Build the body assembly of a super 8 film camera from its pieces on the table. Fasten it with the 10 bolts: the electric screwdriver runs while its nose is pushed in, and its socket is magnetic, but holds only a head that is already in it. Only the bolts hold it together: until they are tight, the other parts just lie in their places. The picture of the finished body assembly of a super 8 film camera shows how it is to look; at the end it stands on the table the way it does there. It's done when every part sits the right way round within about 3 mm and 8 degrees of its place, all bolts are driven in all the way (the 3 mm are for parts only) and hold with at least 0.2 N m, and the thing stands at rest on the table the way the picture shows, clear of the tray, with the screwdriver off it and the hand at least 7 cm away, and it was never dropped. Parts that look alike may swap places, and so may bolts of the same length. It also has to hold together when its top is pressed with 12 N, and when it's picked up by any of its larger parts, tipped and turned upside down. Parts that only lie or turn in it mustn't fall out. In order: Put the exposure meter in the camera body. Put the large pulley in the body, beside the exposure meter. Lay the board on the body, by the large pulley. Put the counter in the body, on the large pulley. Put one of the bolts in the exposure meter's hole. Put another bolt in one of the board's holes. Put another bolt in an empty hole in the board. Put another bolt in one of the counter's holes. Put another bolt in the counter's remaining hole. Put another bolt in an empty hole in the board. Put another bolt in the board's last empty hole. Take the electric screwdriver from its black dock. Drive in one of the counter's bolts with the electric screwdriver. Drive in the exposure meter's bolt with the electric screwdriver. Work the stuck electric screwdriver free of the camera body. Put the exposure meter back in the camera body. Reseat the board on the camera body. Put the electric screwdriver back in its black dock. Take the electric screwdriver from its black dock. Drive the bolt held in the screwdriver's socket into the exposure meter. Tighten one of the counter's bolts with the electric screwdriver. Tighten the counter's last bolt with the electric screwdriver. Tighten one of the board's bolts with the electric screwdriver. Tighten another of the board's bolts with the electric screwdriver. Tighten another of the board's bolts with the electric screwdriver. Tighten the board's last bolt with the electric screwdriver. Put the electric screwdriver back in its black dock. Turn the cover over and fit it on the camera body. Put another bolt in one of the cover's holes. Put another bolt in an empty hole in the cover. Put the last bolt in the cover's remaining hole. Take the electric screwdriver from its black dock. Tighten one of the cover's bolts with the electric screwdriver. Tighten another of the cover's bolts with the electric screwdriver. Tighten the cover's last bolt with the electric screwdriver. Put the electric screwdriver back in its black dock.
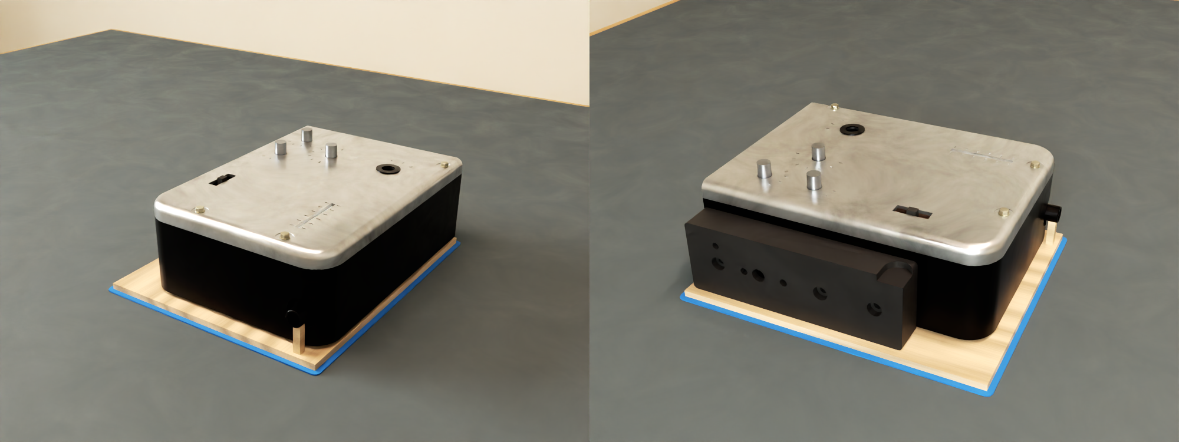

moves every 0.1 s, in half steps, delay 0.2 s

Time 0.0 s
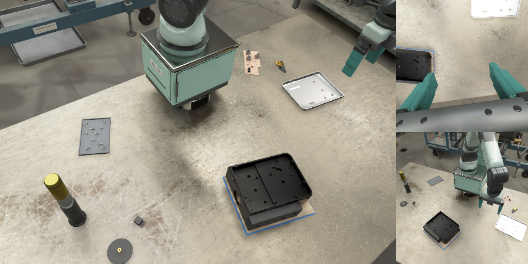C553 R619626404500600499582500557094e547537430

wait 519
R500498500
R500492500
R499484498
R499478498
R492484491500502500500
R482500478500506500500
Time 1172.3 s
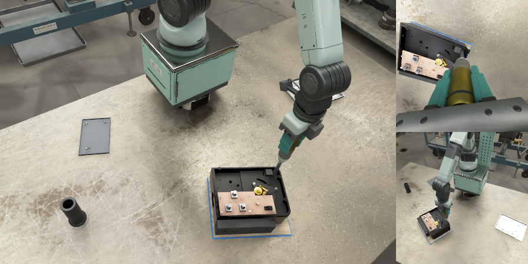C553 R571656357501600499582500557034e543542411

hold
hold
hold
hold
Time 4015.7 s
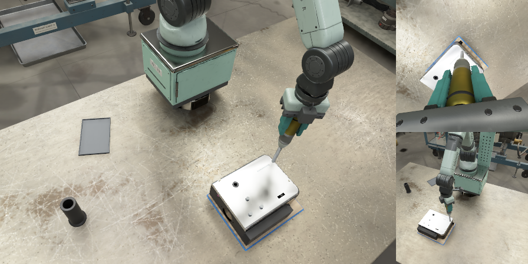C553 R570649364500600500600500498034e535536413

hold
hold
hold
R498506501
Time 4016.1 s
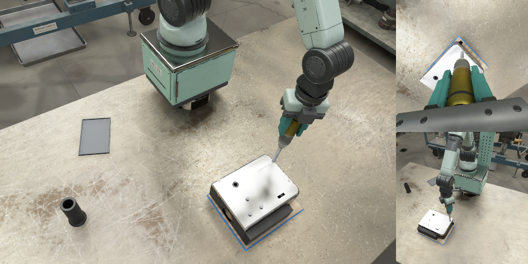C553 R570650364500600500600500498034e535537413

hold
hold
R500506500
hold
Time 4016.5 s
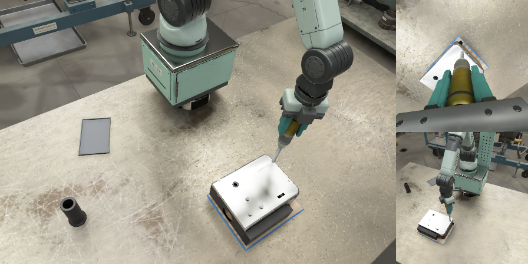C553 R570650364500600500600500498034e535536413

hold
hold
R500506500
hold
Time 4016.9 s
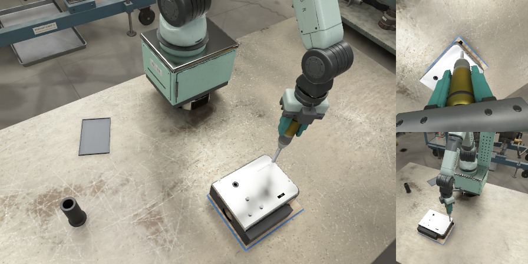C553 R570650364500600500600500498034e535537413

hold
hold
hold
R500506500
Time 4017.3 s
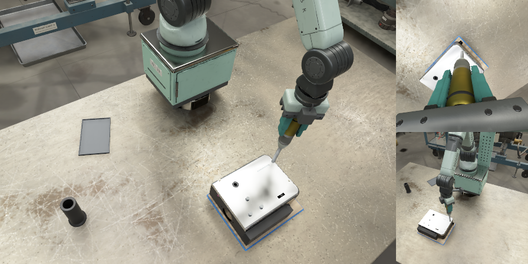C553 R570650364500600500600500498034e535537413

hold
hold
R498506501
hold
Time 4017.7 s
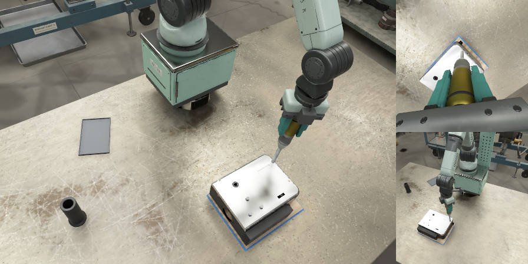C553 R570650364499600500600501498034e535537413

hold
hold
R500506500
hold
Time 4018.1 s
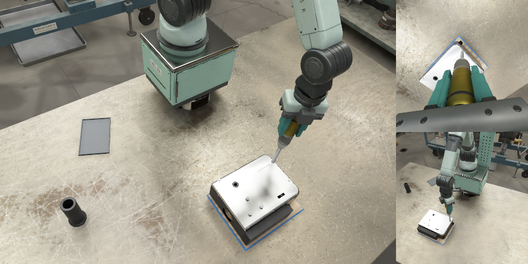C553 R570650364500600500600500498034e535537413

hold
hold
hold
R500506500
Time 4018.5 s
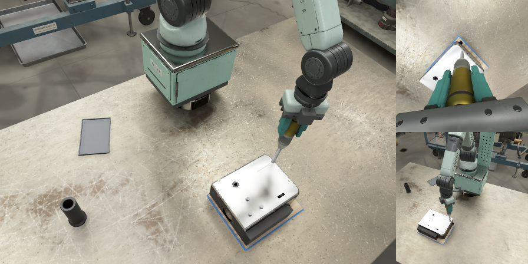C553 R570651364500600500600500498034e535537413

hold
hold
hold
hold
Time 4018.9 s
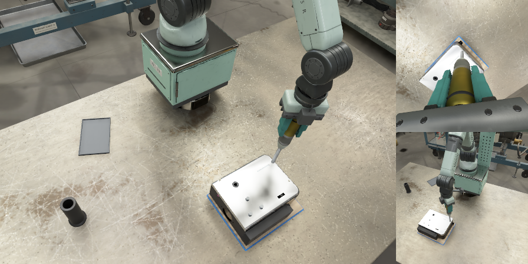C553 R570651364499600500600501498034e535537413

R500506500
hold
hold
hold
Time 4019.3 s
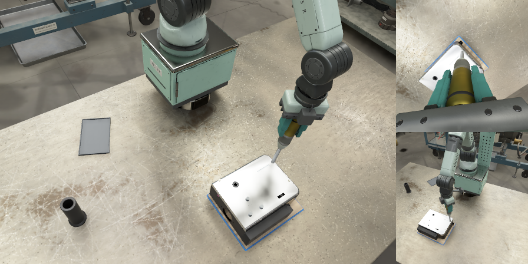C553 R570651364500600500600500498034e535537413

hold
hold
hold
hold
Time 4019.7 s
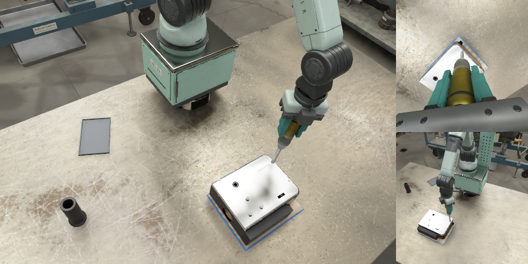C553 R570651364500600500600500498034e535537413

R500506500
hold
hold
hold
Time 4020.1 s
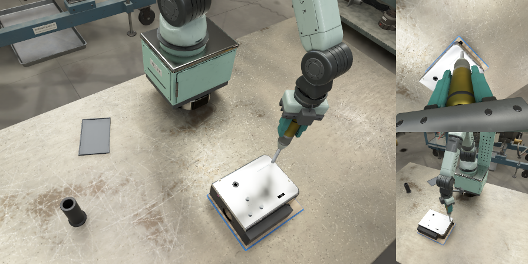C553 R570651364500600500600500498034e535537413

hold
hold
hold
hold
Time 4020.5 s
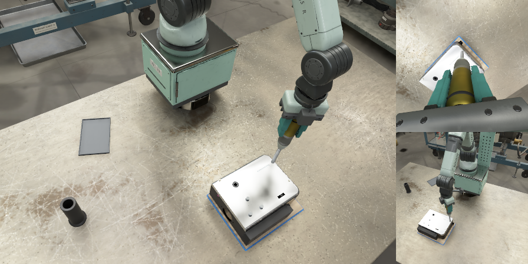C553 R570651364500600500600500498034e535537413

hold
hold
hold
hold
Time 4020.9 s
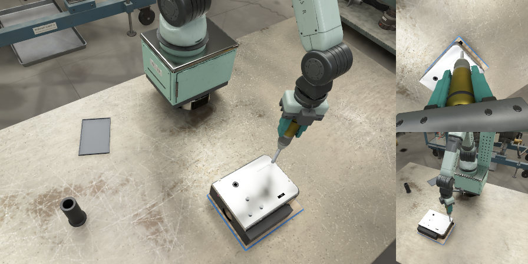C553 R570651364500600500600500498034e535537413

hold
hold
hold
hold
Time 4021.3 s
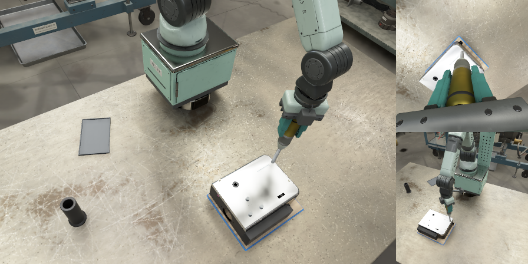C553 R570651364500600500600500498034e535537413

hold
hold
hold
hold
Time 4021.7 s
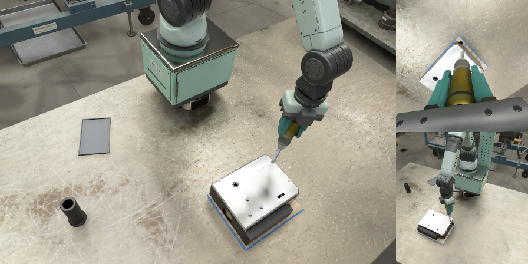C553 R570651364500600500600500498034e535537413

hold
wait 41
R498500501
R498496501
R500496500
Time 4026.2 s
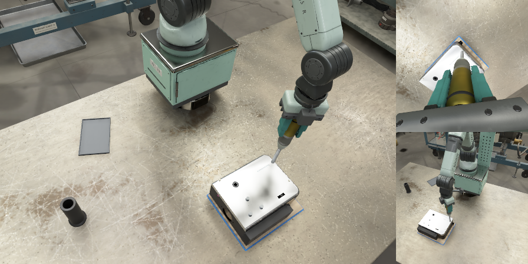C553 R570651364500600500600500498034e535537413

R500496500
R500494500
R500492500
R500490500
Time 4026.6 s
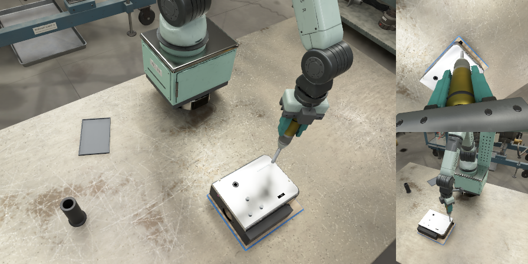C553 R570650364500600500600500498034e535537413

R500490500
R500492500
R500494500
hold
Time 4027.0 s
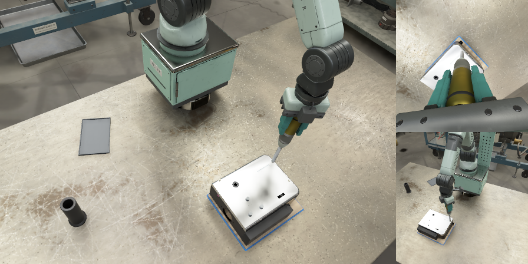C553 R570649364500600500600500498034e534536414

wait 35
R500496500
R500492500
R500490500
R496488498
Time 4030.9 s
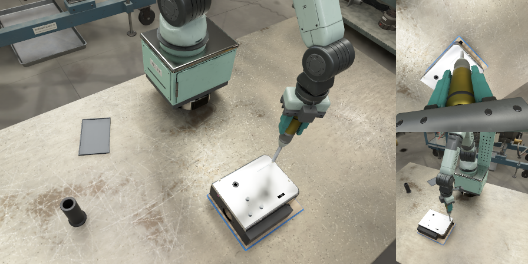C553 R570648364500600500600500498034e534536414

R486488492
R465490482
R443496472
R422498461
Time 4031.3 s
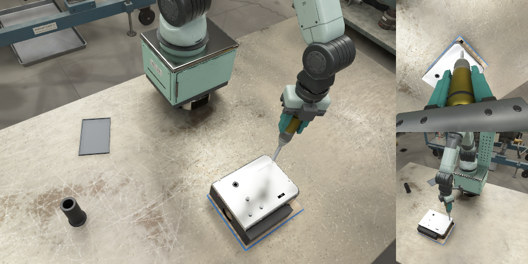C553 R569646364500600500600500498034e533535414

R409498455
R399498452
R405496453
R407496452
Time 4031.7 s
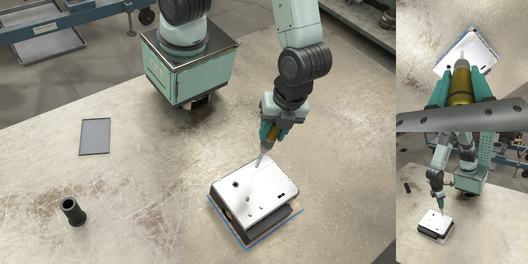C553 R553646356500600500600500498034e526534411

R418498459
R442498470
R465498482
R486500492
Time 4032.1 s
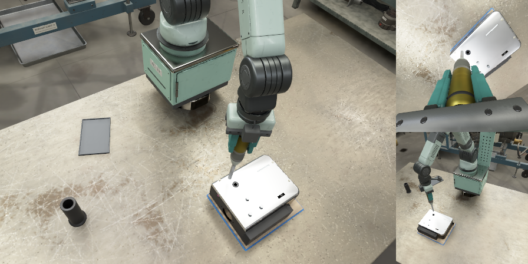C553 R532646345500600501600500498034e518534405

R494500499
hold
hold
hold
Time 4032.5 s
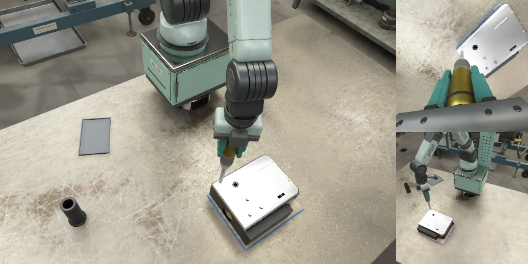C553 R529646344500600500600500498034e517535405

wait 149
R500496500
R500490500
R499480498
R500462500
R502452503498500501500
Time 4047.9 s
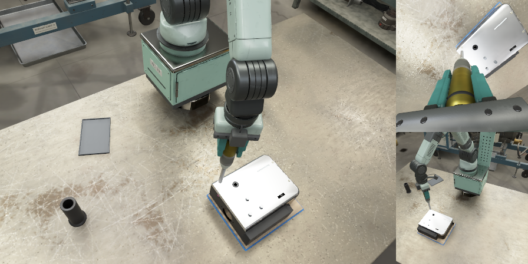C553 R529645344500600500600500498034e517534405

R506454513493500504500
R509468525490500506500
R511484533488500507500
R511498529490500506500
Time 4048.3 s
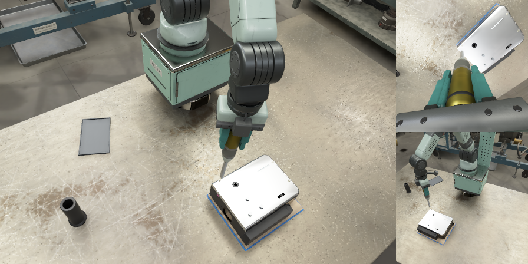C553 R529637345498600498600502498034e516531411

R506510517
R501522506
R500536500500500500500
R500542500
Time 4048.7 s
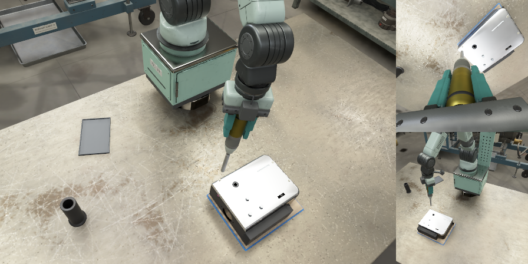C553 R531636350494599491600505498034e516528418

R500540500
R500532500
R500518500
R500506500
